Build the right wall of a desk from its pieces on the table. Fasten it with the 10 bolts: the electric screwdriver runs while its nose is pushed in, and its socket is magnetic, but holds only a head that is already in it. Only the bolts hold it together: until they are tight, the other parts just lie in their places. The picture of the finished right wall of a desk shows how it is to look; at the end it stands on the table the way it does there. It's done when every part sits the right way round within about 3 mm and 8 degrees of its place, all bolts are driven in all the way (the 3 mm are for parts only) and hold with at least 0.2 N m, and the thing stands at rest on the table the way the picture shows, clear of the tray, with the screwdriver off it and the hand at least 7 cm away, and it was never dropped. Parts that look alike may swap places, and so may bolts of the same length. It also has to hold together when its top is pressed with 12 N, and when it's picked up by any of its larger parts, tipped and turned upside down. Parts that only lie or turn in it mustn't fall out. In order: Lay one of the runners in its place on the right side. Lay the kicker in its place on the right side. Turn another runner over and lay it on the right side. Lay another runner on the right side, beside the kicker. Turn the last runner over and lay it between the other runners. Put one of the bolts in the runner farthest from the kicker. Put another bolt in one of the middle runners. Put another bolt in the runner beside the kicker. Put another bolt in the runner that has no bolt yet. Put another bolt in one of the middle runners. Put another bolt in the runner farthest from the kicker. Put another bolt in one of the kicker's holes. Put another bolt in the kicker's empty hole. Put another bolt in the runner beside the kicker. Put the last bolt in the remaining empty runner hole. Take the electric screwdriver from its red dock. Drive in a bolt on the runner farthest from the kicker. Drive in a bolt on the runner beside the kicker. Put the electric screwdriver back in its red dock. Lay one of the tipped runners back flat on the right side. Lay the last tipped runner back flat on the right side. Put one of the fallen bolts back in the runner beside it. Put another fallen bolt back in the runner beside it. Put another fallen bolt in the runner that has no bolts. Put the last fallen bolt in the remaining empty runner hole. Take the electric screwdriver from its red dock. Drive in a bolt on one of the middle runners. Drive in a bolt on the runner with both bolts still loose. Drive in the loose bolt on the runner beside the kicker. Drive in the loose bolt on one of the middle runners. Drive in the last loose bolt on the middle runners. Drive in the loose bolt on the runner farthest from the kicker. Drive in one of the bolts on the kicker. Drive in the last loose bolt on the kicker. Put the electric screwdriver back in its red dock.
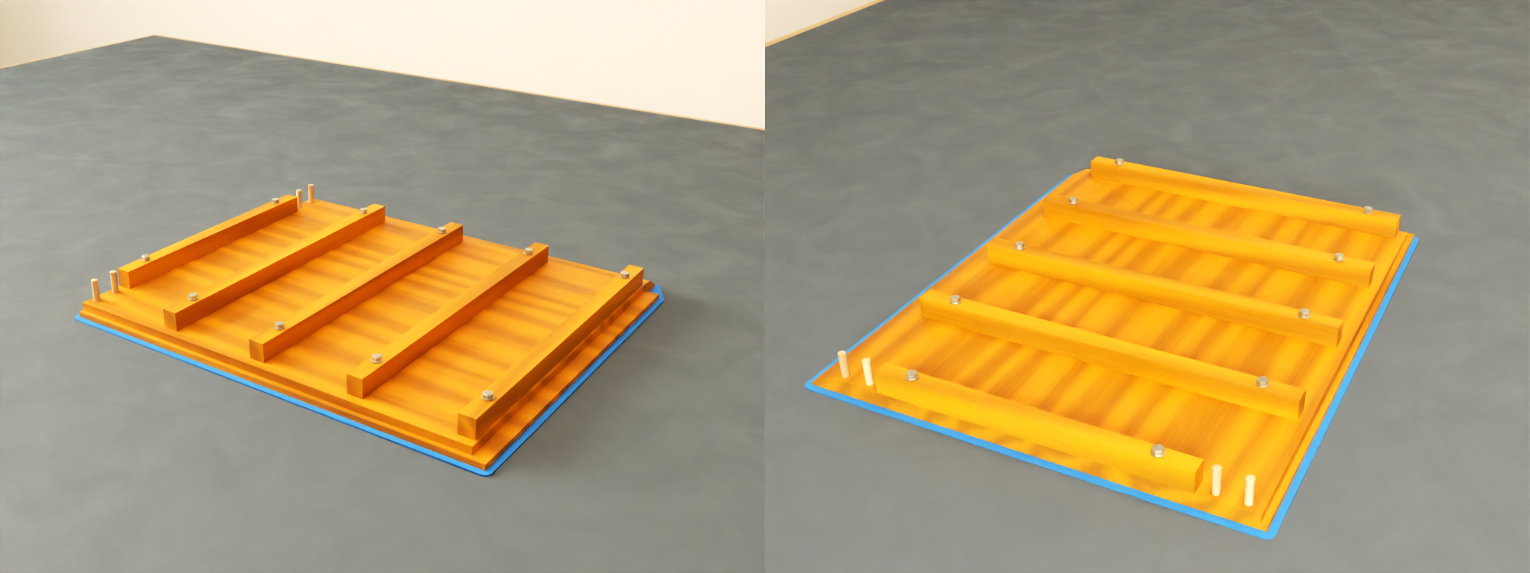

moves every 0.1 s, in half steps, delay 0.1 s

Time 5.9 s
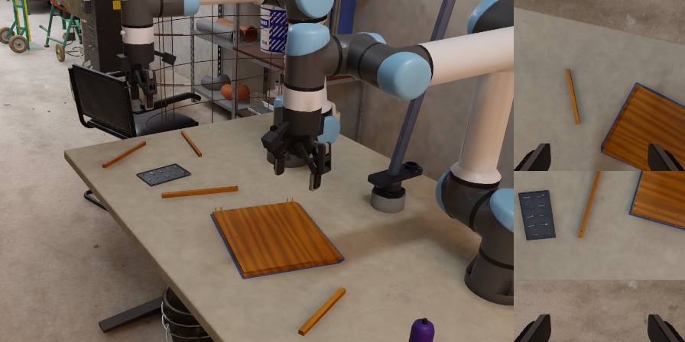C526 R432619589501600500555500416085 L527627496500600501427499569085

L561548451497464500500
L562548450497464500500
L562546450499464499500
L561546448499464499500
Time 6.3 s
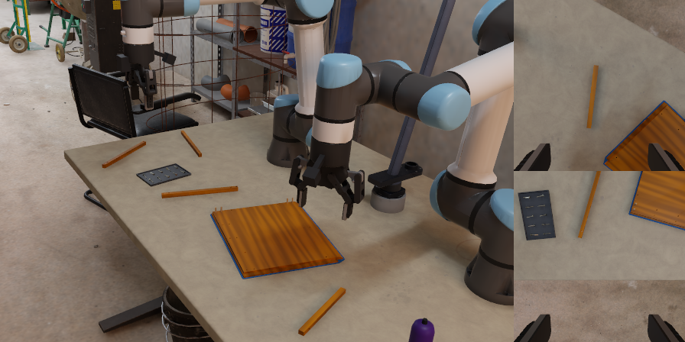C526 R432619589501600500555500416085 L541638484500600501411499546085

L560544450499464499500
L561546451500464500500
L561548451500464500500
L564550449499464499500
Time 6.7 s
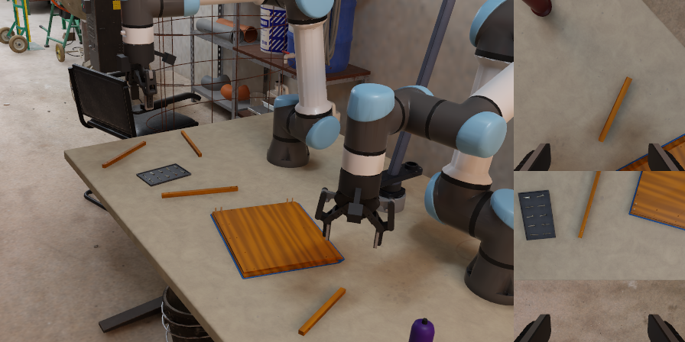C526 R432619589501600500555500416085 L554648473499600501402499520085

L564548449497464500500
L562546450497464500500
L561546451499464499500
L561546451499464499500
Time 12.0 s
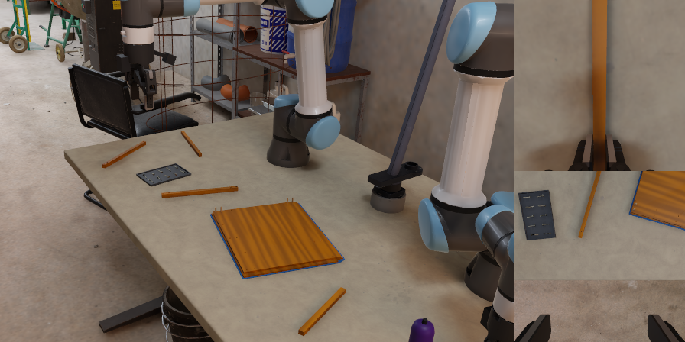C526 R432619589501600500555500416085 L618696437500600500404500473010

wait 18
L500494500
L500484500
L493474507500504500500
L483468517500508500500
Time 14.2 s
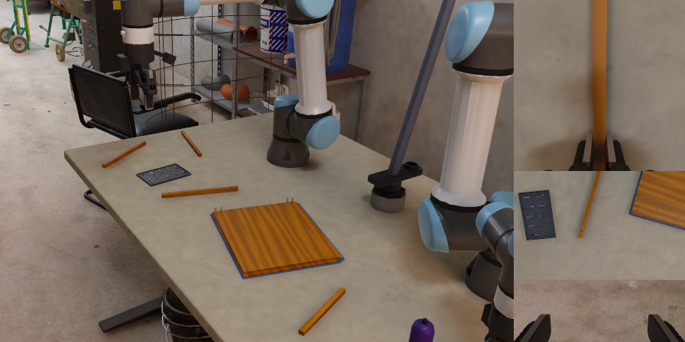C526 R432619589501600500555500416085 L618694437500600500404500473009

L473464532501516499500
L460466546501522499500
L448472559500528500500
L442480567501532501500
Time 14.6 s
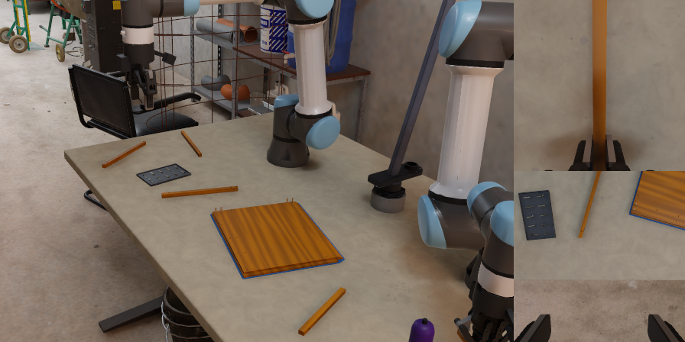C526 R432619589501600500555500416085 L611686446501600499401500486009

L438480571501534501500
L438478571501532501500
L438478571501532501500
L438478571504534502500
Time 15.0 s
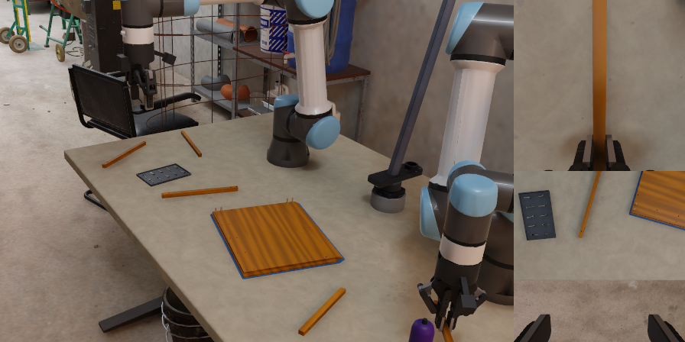C526 R432619589501600500555500416085 L598682461500600499401501511009

L439480570504534502500
L442484570501534501500
L440482572501534501500
L438478571501534501500
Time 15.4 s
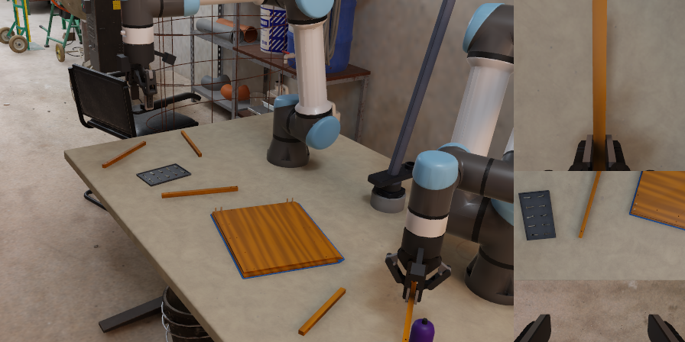C526 R432619589501600500555500416085 L585678477501600499407501536009

L435478574503534500500
L436480573503532500500
L436480573503534503500
L436480573503534503500
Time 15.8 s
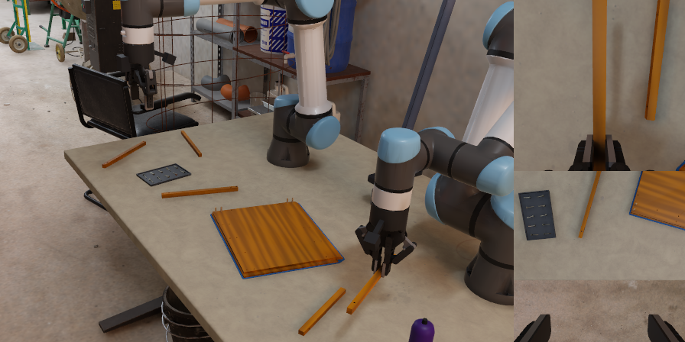C526 R432619589501600500555500416085 L572673493501600499419501558009

L436480573501534501500
L438482571503534500500
L439482570504532502500
L438480569503532503500
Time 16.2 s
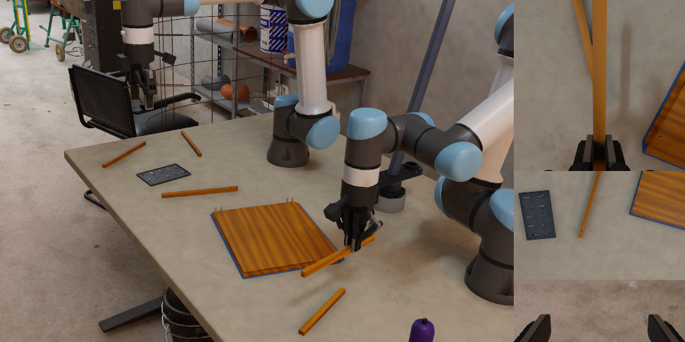C526 R432619589500600500555500416085 L559668509501600500436501577009

L436480570501534501500
L436480570501534501500
L442482565503530500500
L450484555503526500500
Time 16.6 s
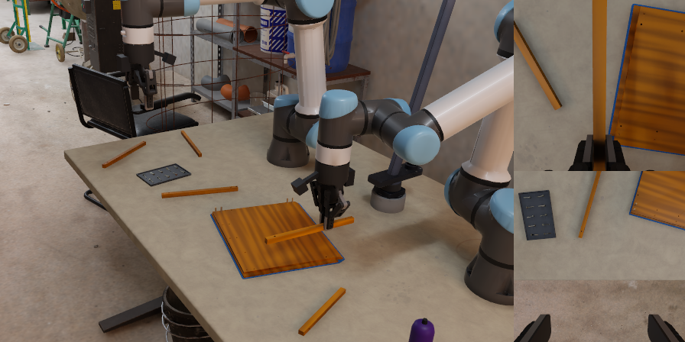C526 R432619589500600500555500416085 L546664524500600499457501590009

L464490540501518501500
L477494526501510501500
L487498512501506501500
hold
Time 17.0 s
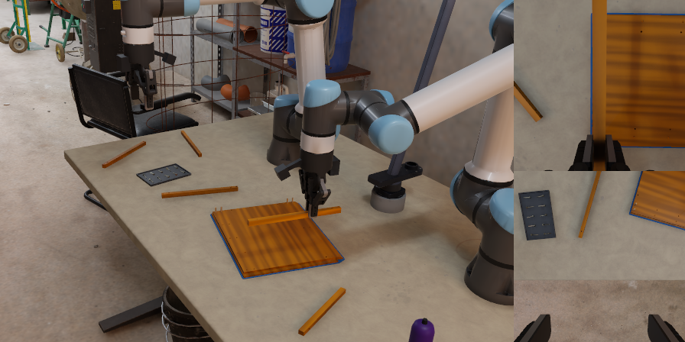C526 R432619589500600500555500416085 L539662532500600500468500595009

hold
hold
hold
L500500500
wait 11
L500506500
L500514500
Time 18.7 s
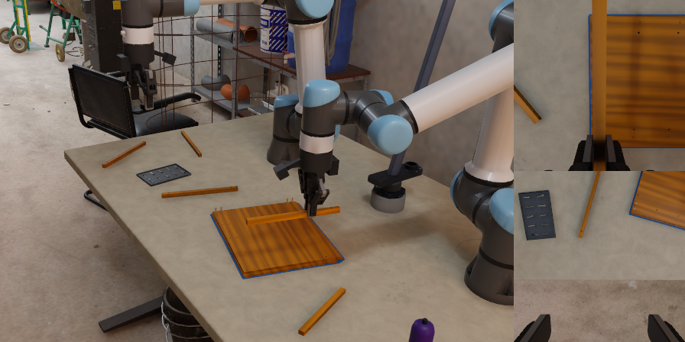C526 R432619589501600500555500416085 L539662532500600500469500595009

L500526500
L499538501
L500552500
L501562499
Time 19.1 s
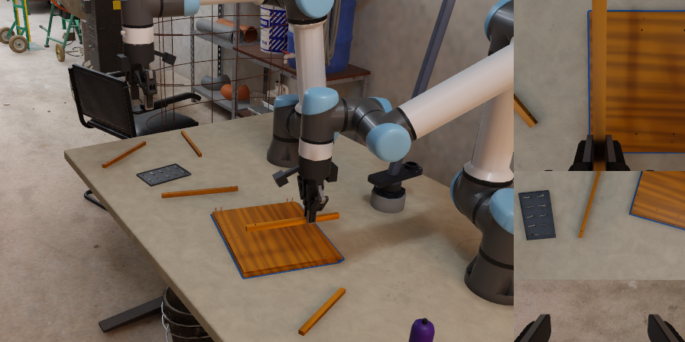C526 R432619589500600500555500416085 L539667532500600500469500595009

L501562499
L503554500
L501540499
L501526499
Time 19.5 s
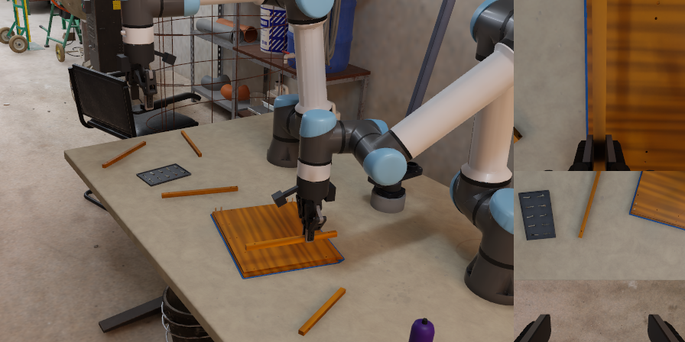C526 R432619589500600500555500416085 L539680532501600500469500595009

L500512500
hold
hold
hold
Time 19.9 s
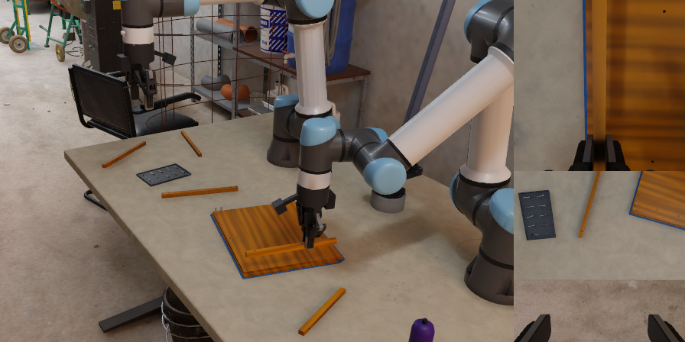C526 R432619589501600500555500416085 L539684532500600500469500595009

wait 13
L500504500
L500512500
L500522500
L501530501
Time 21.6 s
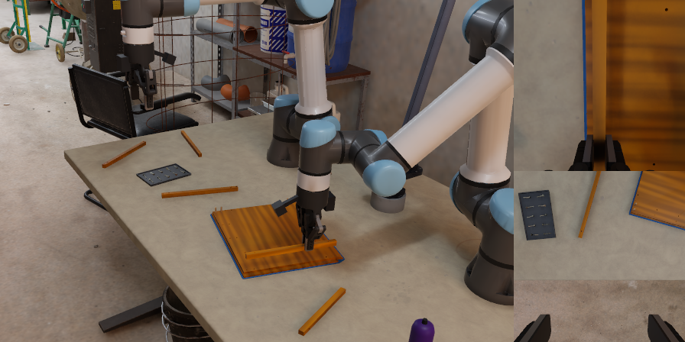C526 R432619589500600500555500416085 L539686532500600500469500595009

L501530501
L501526501
L500518500
L500514500
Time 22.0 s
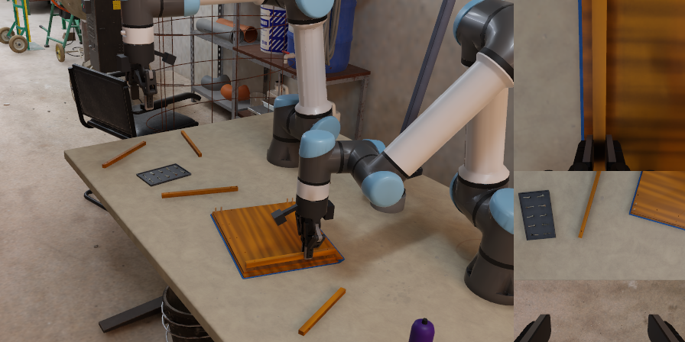C526 R432619589500600500555500416085 L539692532500600500469500595009

L500508500
L500506500
hold
hold
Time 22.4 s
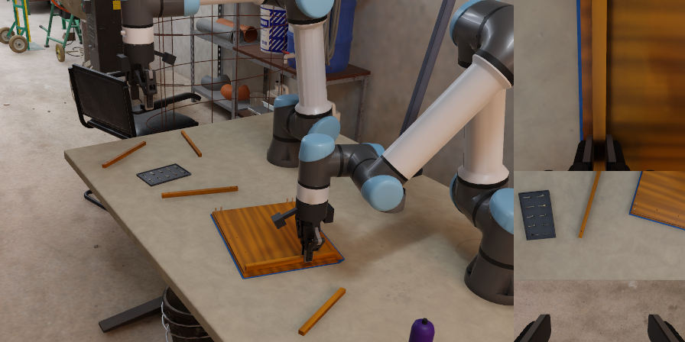C526 R432619589500600500555500416085 L539693532500600500469500595009

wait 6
L501500501500500500516
hold
hold
hold
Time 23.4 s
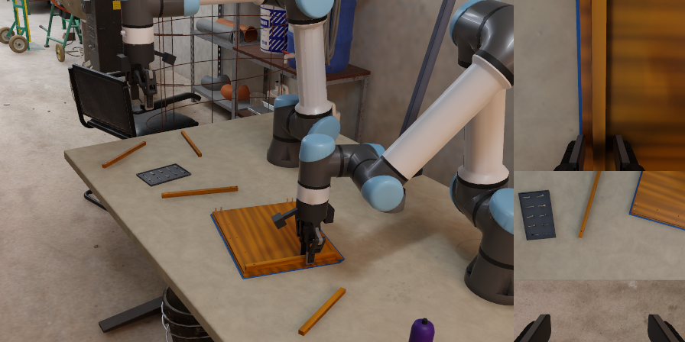C526 R432619589501600500555500416085 L539693532500600500469500595025

hold
L500496500
L500490500500500500504
L499482501
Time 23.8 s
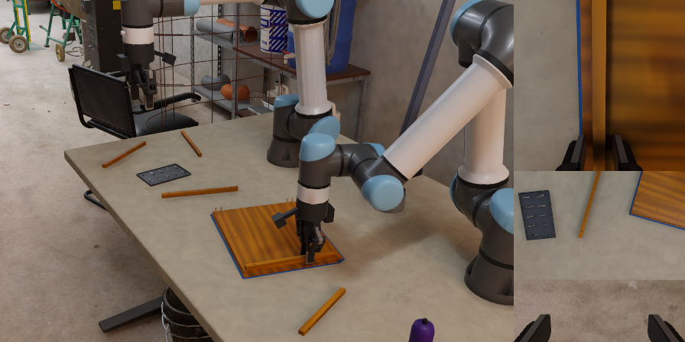C526 R432619589501600500555500416085 L539693533500600500469500595030

L500474500500500500514
L500464500
L500456500500500500520
L500454500
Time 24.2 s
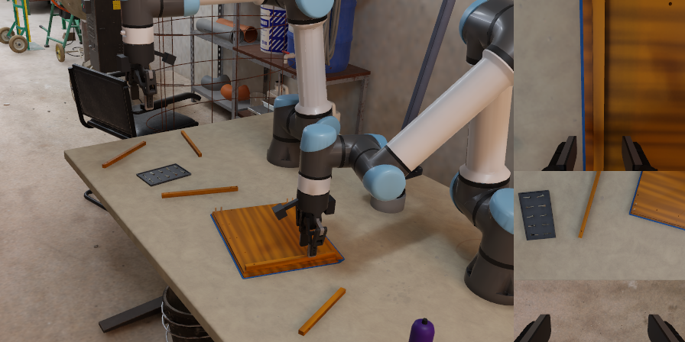C526 R432619589501600500555500416085 L539686533499600500469500595051

L499456499500500500514
L499462499
L497466500499500499504
L499476501
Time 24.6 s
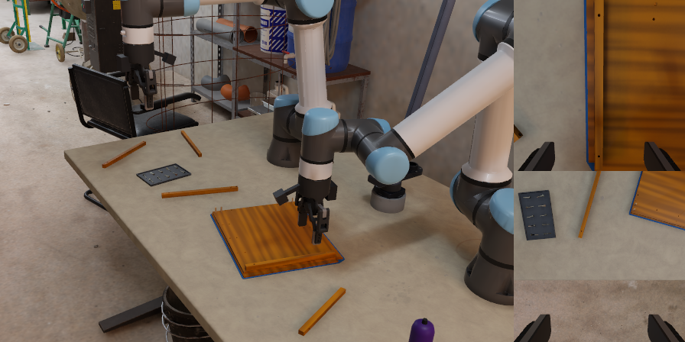C526 R432619589501600500555500416085 L539677532499600500469500595085

L500486500
L500494500
hold
hold
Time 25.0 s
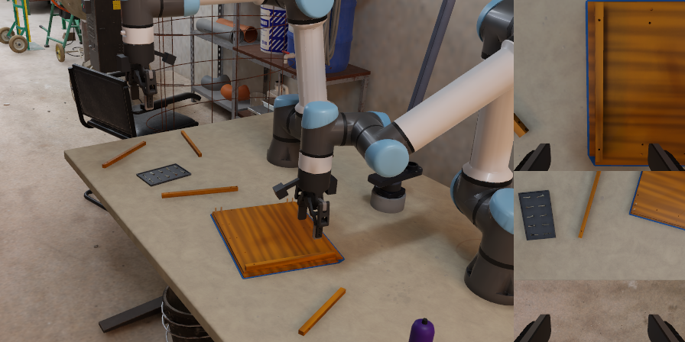C526 R432619589501600500555500416085 L539674533500600499469501595085

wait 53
L505502490
L510506478500498500500
L518512457
L528516438500496500500
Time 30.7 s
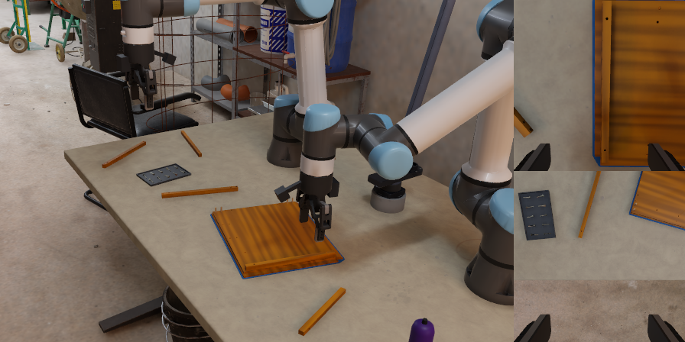C526 R432619589501600500555500416085 L540675529500600500468500595085

L534518424500496500500
L538518416500494500500
L538520413500494500500
L538522407499494499500
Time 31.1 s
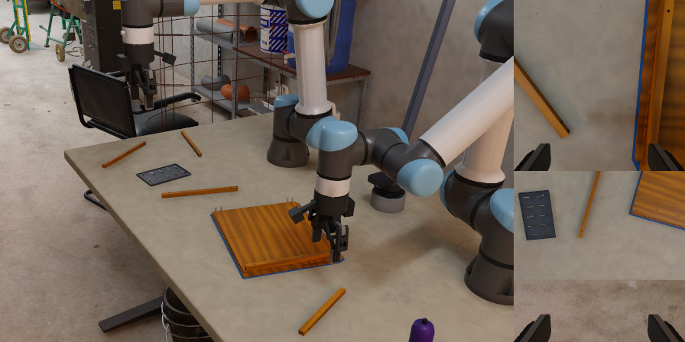C526 R432619589501600500555500416085 L548679512499600501465499594085

L540522406499496499500
L537518409497496500500
L538518413497496500500
L534516424499496499500
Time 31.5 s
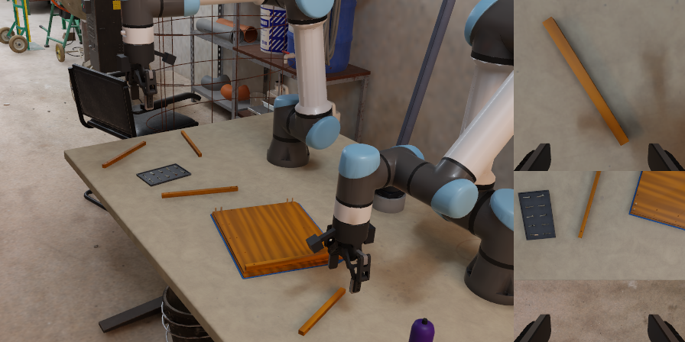C526 R432619589501600500555500416085 L556684492499600501462499592085

L526512445499496499500
L516506464
L508502482
hold
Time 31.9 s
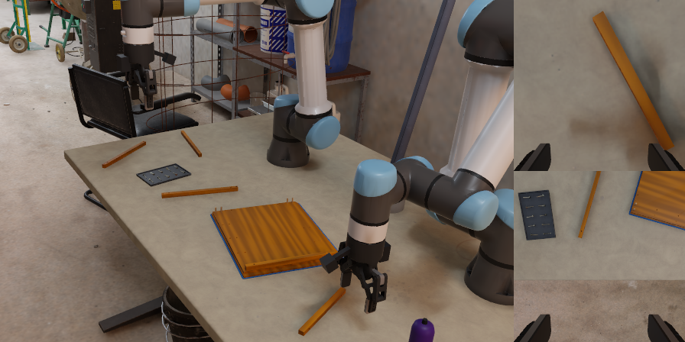C526 R432619589500600500555500416085 L561686481500600501460499592085

hold
hold
hold
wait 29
L500502500500500500497
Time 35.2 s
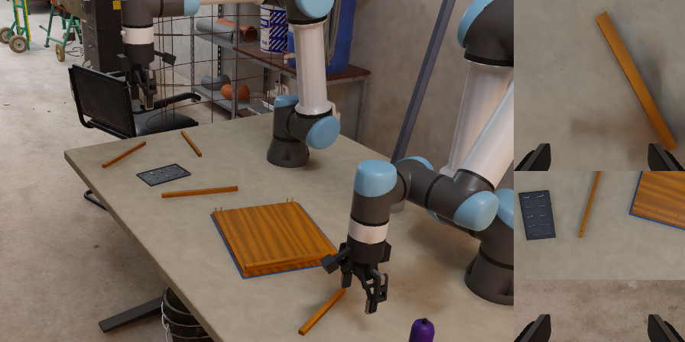C526 R432619589501600500555500416085 L561686481500600500460500592085

L499502501500498500500
L497502505500494500488
L492502512500488500500
L488504519500482500489
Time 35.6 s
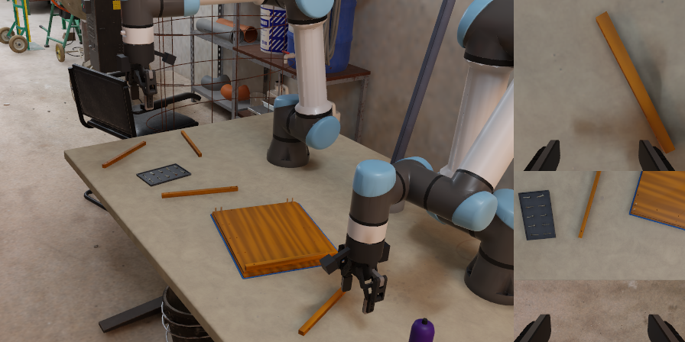C526 R432619589500600500555500416085 L560686482500600500457500590073

L484504525500474500500
L483506529500470500489
L480506531500468500500
L478506533500466500491
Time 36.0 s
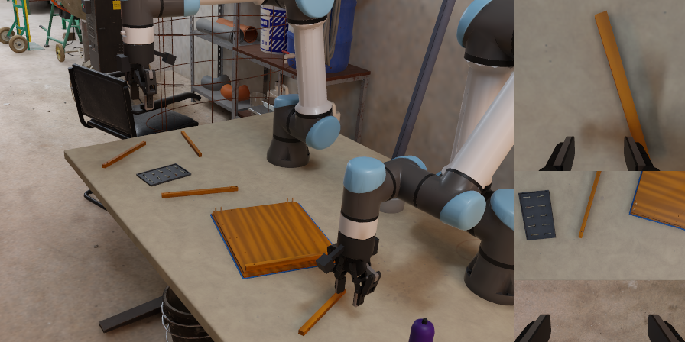C526 R432619589500600500555500416085 L557688488500600500440500580049

L478508530501468501500
L481510527501472501495
L486514523500478500500
L491520516500484500500
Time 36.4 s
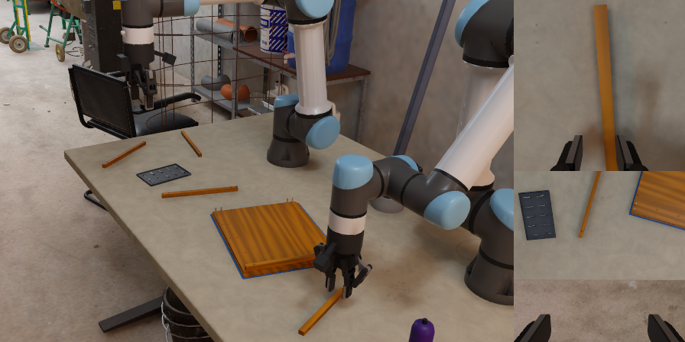C526 R432619589500600500555500416085 L552689494500600500423500564032

L494524508501490501500
L497524505
L500522503
L500514500499500501503
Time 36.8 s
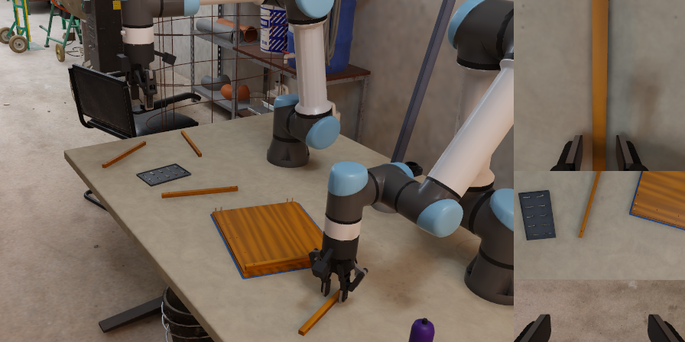C526 R432619589500600500555500416085 L551694496500600500419500559032

L499506499499500501503
L499502499500500500503
L500500500500500500495
hold
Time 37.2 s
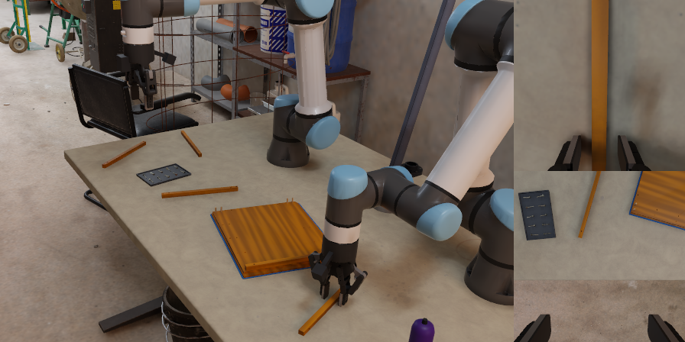C526 R432619589500600500555500416085 L551696496500600500419500559036

L500500500500502500467
hold
L500500500500500500500
hold
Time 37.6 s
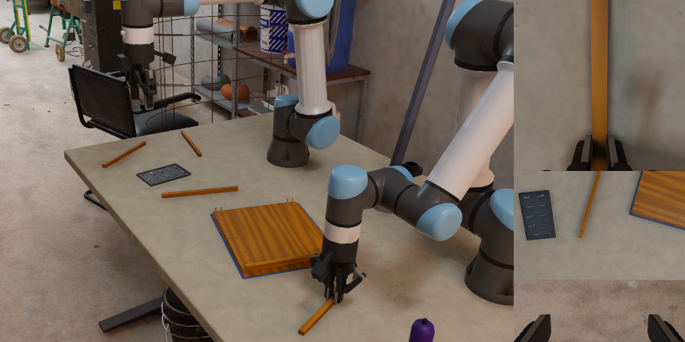C526 R432619589501600500555500416085 L551696496500600500419500559012

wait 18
R507502499499502499500 L500494500
R519506497496504498495 L500486500
R539512495493508495500 L498476504499496499500
R557520492489512494496 L494468508497492497500
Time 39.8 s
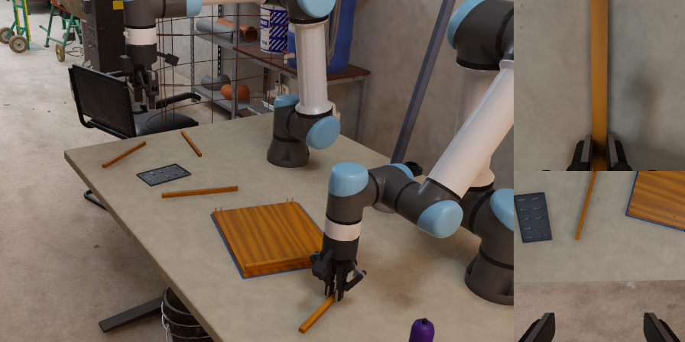C526 R435620589502600498553498415080 L551694496500600500419500559012

R571526490485516492500 L491466516498486494500
R584530489484520491495 L486470526496478493500
R590532487481520490500 L480476531495470491500
R589534485479520492495 L475482535495466488500
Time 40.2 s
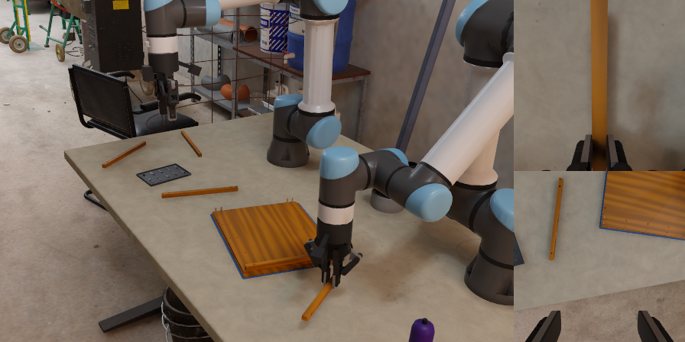C526 R451626587507599487541485410071 L549687500504600497412505547012

R589534485481520493500 L475488538497466487500
R590532484481520493494 L474488540497466487500
R593534484479520494500 L474486540497466487500
R592538486479522494495 L475486538498466486500
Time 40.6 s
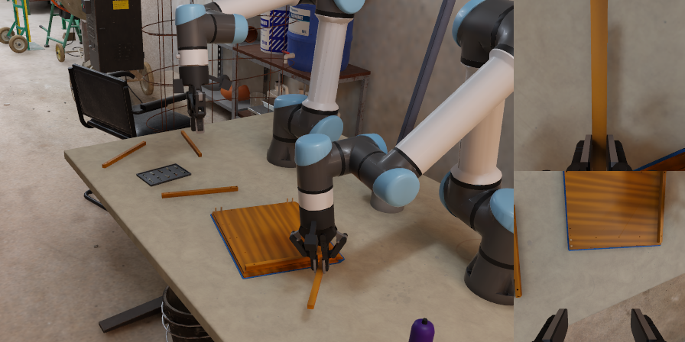C526 R470634583508596472525471408059 L543684509515599496404516522012

R590534487479522494500 L475488538501466486500
R592532486478520496495 L474488540501466486500
R590530487476520497500 L475488541502466487500
R591532488477520499495 L475488541502464487500
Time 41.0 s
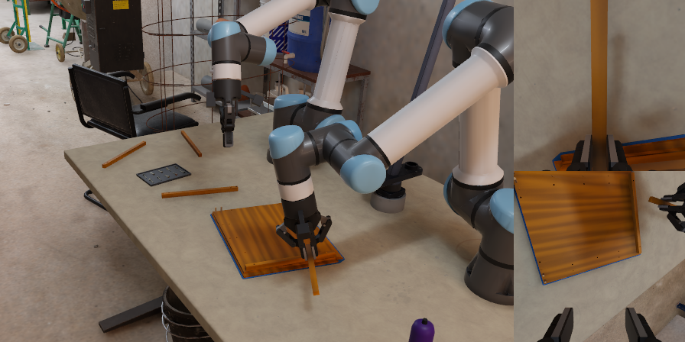C526 R490641580505590456510456411049 L538681518526597500403526497012

R593532487477520499500 L475488541502464487500
R592530486477520499494 L475490538504466486500
R592530486479520500500 L474488540505466488500
R587532487480520502497 L474488540508466488500
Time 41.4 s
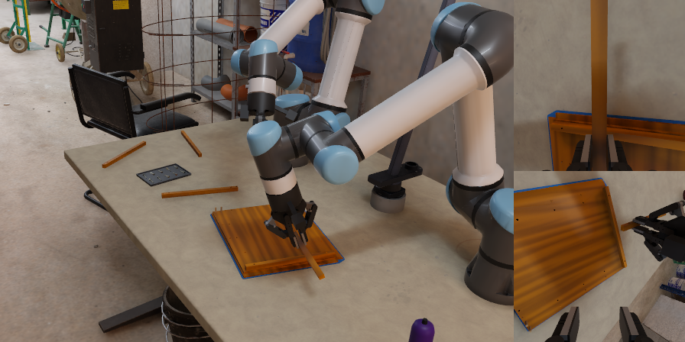C526 R510648577497582442496442418039 L532679527534593509411536472012

R582532486480518502500 L474488540508466488500
R570528489482516500500 L474488540508466488500
R553522493486512502500 L474486540508464488500
R536516495490506501500 L472486541509464489500
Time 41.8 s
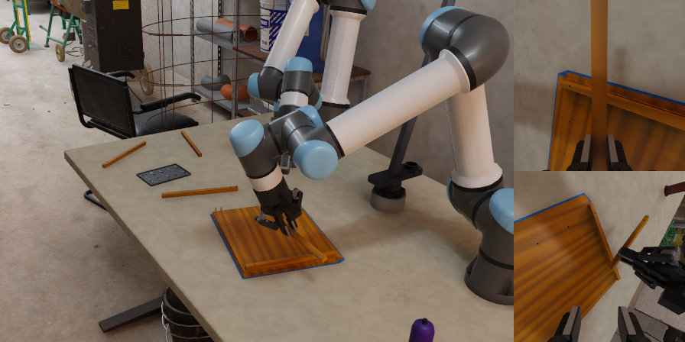C526 R527654574488573433486432428036 L527676536539589523424545453012

R517508495494502500500 L472488541510466491500
R506504498497502500503 L474488540510466491500
R500500500500500500503 L472486538510464491500
R500500500500498500494 L474486540512464492500
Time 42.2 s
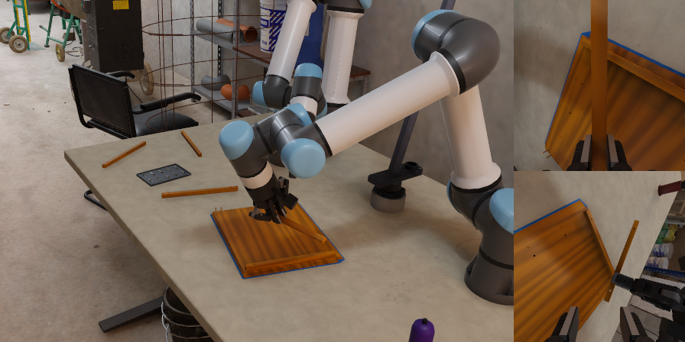C526 R531656574485571431485429431039 L521673545537584539443554438012

R499500499500500500500 L472486541513464494500
L472486541513466494500
R500500500 L472486541514464495500
L475488538514464495500
